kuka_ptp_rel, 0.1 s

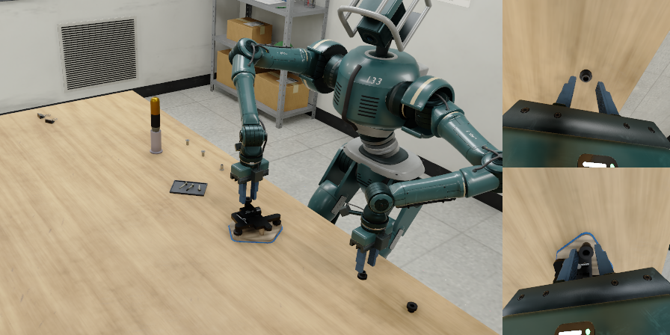R joints 105 11 -129 85 -70 57 -27, 483 -55 69, 0 -1 -100, -100 0 0, 31. L joints 72 71 -90 108 -101 75 -52, 400 352 45, 0 0 -100, -100 -1 0, 38. Torso joints 354. Base. Camera 1401 1041 948, -57 -67 -48, -78 62 6

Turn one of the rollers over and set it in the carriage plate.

R: GRIP(39.4)
